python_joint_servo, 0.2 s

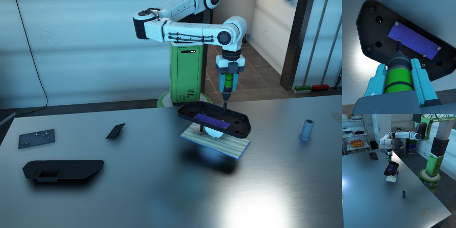R joints 55 82 -87 110 -96 95 -125, 742 5 285, 0 0 -100, -1 -100 0, 35. Torso joints 490. Base. Camera 1739 -351 844, -83 12 -55, 14 99 0
arm.servo_j([0.957, 1.432, -1.518, 1.915, -1.680, 1.666, -2.184])
arm.gripper.move(0.035)
torso.move(0.490)
base.move(0.000, 0.000, 0.000)

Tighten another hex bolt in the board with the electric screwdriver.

arm.servo_j([0.960, 1.431, -1.519, 1.917, -1.681, 1.665, -2.184])
arm.gripper.move(0.000)
